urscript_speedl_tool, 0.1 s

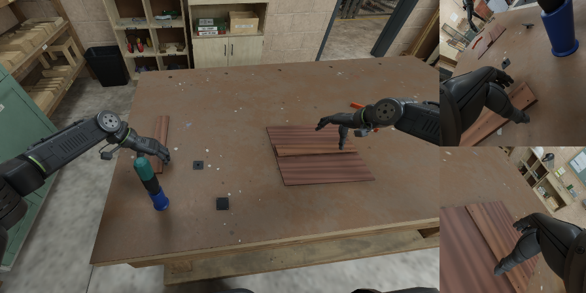R 368 483 459, 0 100 0, -46 0 89, 81, tips 13 -10 103, 18 89 104, 3 90 105, -11 90 102, -24 88 86. L -228 559 408, 0 100 0, -100 0 -8, 72, tips 13 3 105, 17 -81 105, 3 -82 106, -11 -82 102, -24 -82 89. Base. Camera 586, 0 76 65, 100 0 0

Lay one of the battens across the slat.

speedl(in_tool([0.000, 0.000, 0.000, 0.00, 0.00, 0.00]), a=5) # right
rq_move(0) # right
set_thumb([0.000, 0.000, 0.000]) # right
set_index([0.000, 0.000, 0.000]) # right
set_middle([0.000, 0.000, 0.000]) # right
set_ring([0.000, 0.000, 0.000]) # right
set_little([0.000, 0.000, 0.000]) # right
speedl(in_tool([-0.004, 0.000, 0.018, 0.00, 0.00, 0.00]), a=5) # left
rq_move(26) # left
set_thumb([0.000, 0.000, 0.000]) # left
set_index([0.000, 0.000, 0.000]) # left
set_middle([0.000, 0.000, 0.000]) # left
set_ring([0.000, 0.000, 0.000]) # left
set_little([0.000, 0.000, 0.000]) # left
set_base([0.000, 0.000, 0.00])
